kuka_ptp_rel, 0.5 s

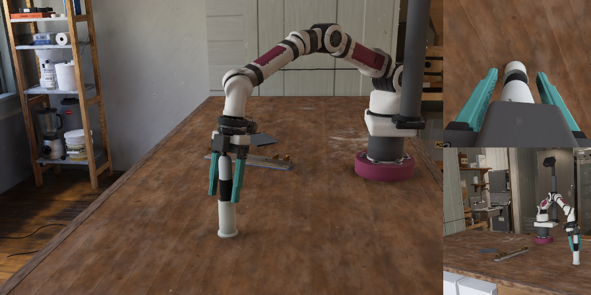R joints -46 59 54 -13 62 -33, 405 443 103, 12 22 -97, 87 -50 0, 56. Camera 206 1356 516, 20 -93 -31, -98 -20 -4

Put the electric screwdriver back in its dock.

PTP_REL {A1 0.59, A2 -10.69, A3 11.96, A4 0.72, A5 -1.48, A6 -0.34}
